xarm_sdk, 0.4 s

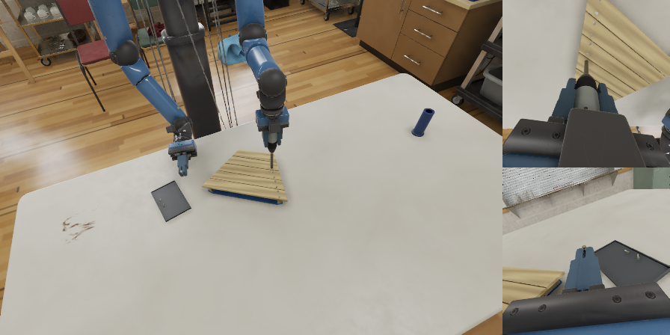R 413 -185 78, 96 -26 -12, -27 -96 -8, 2. L 499 122 175, -1 0 -100, -22 -98 0, 33. Base. Camera 1102 -160 832, -61 20 -76, 38 92 -6
right.set_servo_cartesian([412.9, -185.0, 78.1, -146.2, -81.4, -49.3])
right.set_gripper_position(16)
left.set_servo_cartesian([499.1, 121.8, 175.3, 179.9, 0.4, -12.6])
left.set_gripper_position(296)
base.move(0.0, 0.0, 0.0)

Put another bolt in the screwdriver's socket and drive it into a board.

right.set_servo_cartesian([411.3, -182.6, 78.5, -179.2, -84.6, -16.0])
right.set_gripper_position(0)
left.set_servo_cartesian([498.7, 123.1, 171.0, 179.9, 0.3, -12.6])
left.set_gripper_position(0)
base.move(0.0, 0.1, 0.0)
